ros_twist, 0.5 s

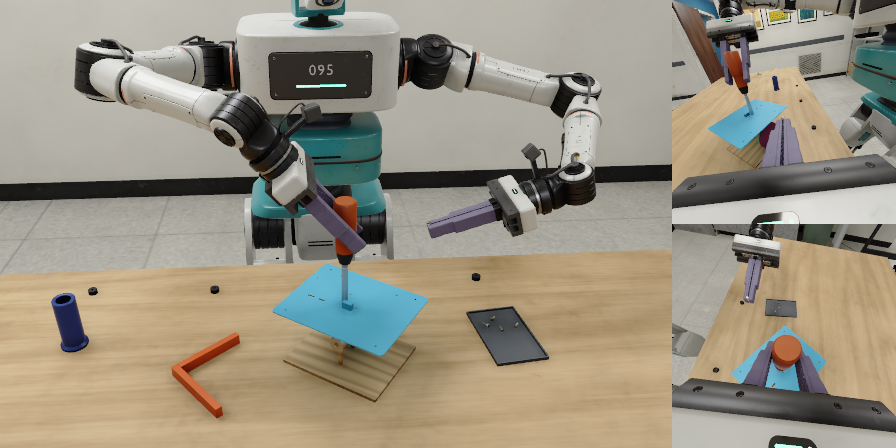R 520 29 1000, 0 65 -76, 100 0 0, 37. L 410 188 943, 0 -95 -31, -100 0 0, 2. Base. Camera 1356 -65 1503, -87 7 -50, 8 100 0

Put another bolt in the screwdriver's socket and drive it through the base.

right_twist: {linear: {x: -0.002, y: 0.000, z: 0.017}, angular: {x: 0.00, y: 0.00, z: 0.00}}
right_gripper: {position: 0.028}
left_twist: {linear: {x: 0.000, y: 0.000, z: 0.000}, angular: {x: 0.00, y: 0.00, z: 0.00}}
left_gripper: {position: 0.000}
cmd_vel: {linear: {x: 0.000, y: 0.000}, angular: {z: 0.000}}
